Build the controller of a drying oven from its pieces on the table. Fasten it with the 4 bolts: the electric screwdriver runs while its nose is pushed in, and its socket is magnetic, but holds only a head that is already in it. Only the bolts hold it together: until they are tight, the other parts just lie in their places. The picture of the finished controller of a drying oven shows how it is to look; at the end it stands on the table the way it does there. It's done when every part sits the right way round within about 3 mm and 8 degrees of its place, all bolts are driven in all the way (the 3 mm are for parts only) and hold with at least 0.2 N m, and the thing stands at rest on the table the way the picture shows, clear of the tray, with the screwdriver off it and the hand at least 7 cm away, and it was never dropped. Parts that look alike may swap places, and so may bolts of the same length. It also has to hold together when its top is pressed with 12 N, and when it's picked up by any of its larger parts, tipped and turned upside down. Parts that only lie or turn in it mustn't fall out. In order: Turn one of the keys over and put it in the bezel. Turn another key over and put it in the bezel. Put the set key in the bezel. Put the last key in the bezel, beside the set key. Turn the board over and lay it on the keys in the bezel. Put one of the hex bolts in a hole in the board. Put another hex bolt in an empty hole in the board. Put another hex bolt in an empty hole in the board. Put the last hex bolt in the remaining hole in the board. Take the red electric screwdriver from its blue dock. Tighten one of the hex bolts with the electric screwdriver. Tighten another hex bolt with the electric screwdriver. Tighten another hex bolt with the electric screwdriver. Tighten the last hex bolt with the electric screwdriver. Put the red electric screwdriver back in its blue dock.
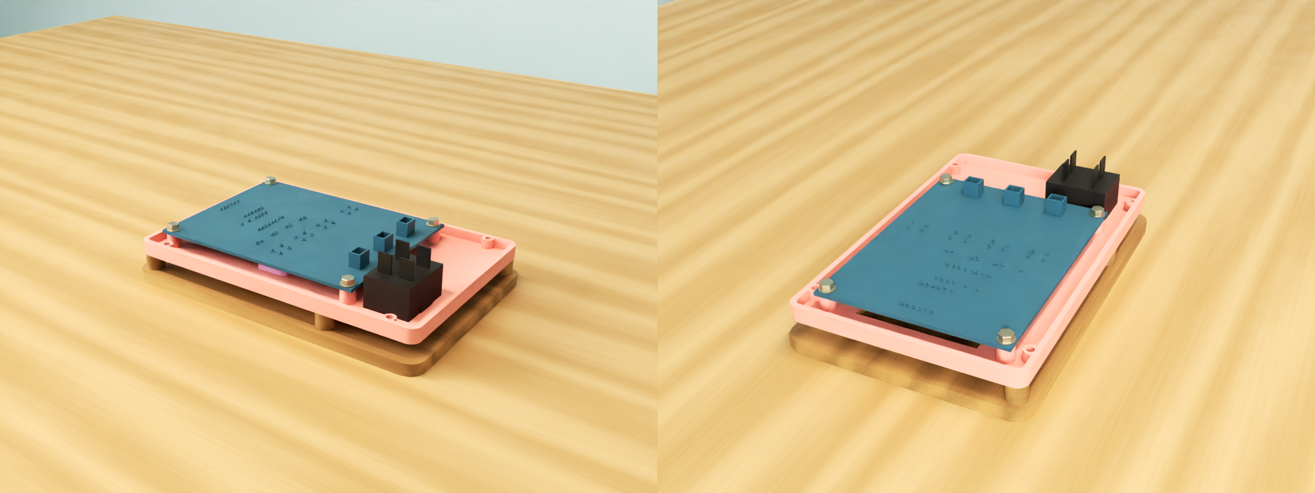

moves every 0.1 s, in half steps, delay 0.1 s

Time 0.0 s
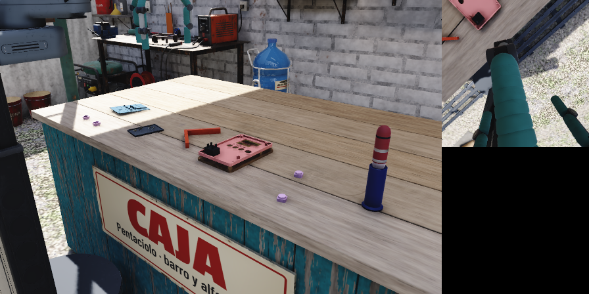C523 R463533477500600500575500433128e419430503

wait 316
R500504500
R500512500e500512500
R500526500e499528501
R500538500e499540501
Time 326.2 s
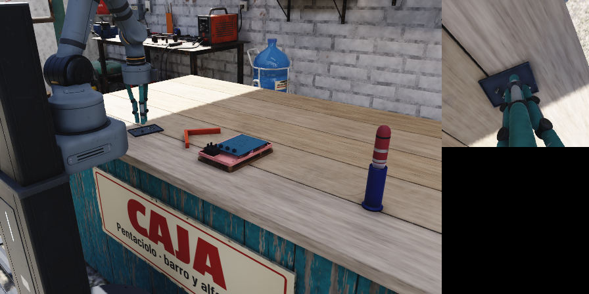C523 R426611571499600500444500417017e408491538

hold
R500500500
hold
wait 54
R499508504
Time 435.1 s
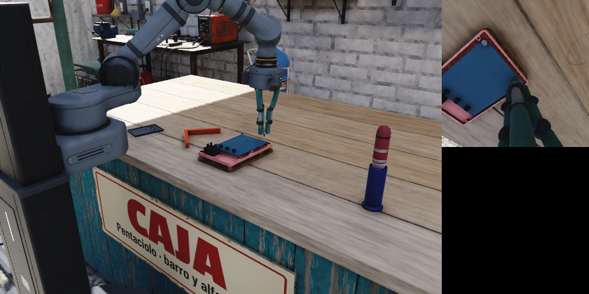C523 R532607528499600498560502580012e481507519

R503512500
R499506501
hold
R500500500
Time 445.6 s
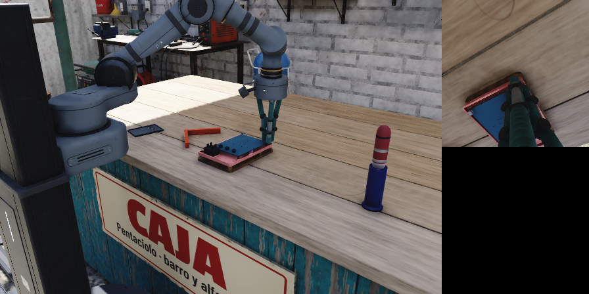C523 R536613527499600503583502445012e484514518

R499504493500590500500
R497506494500590500500e487510501
R497504494500592503500
R496504496500590503500
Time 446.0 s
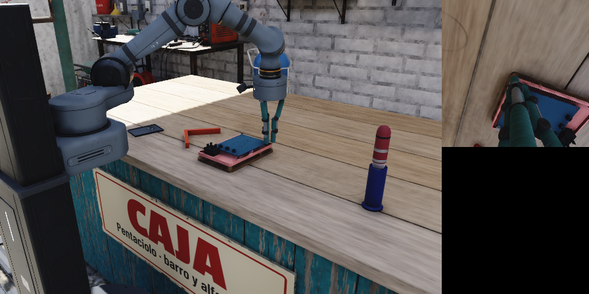C523 R536613525502600503530503405012e481515518

R496504496500590500500
R494504497500592500500
R494504497500590500500
R496504499499590501500
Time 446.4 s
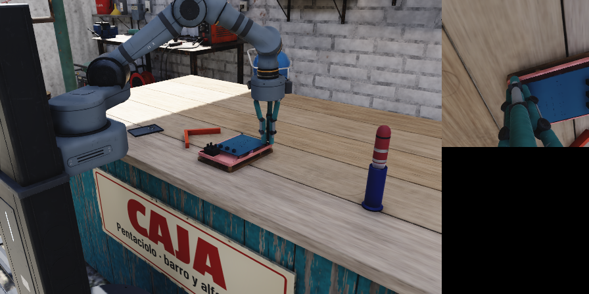C523 R535613524503600502462503407012e479515518

R494504500500590500500e489512508
R493504501500590500500
R492504503500590500500
R492502503500590500500
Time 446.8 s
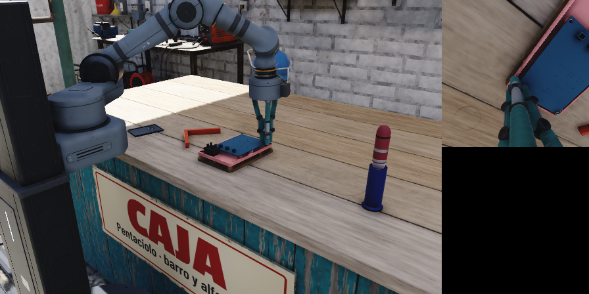C523 R534613524504600500417503444012e477517519

R494502503500590500500
R494502503501592501500
R496502504501590501500
R496502504500590500500
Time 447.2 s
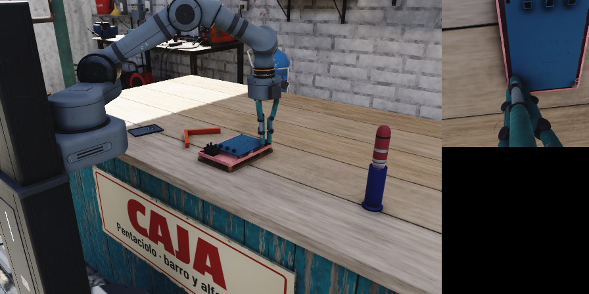C523 R532613524503600498402503518012e475518520

R497502506500590500500e499518507
R497502506500590500500
R500502506500588500500
R501502504500588500500
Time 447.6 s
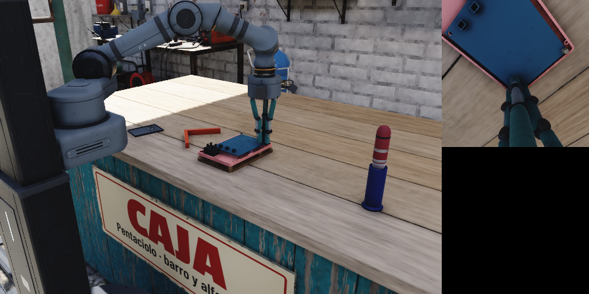C523 R532613526501600497435503576012e475521522

R503502503499586501500
R503500503500576500500
R501502501500556500500
R503502500500534500514
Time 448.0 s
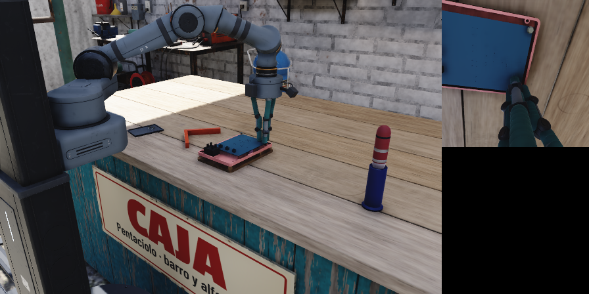C523 R532613527498600497489503599012e477523522

R501502499500516500506
hold
hold
hold
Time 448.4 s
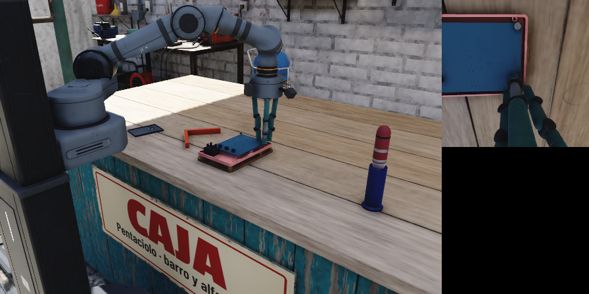C523 R532613527498600498500502600025e477524522

hold
hold
hold
hold
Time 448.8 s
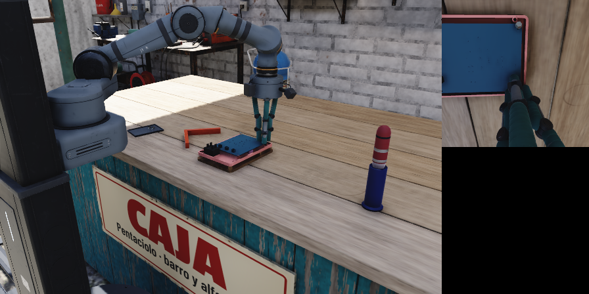C523 R532613527498600498500502600018e477524522

hold
hold
hold
hold
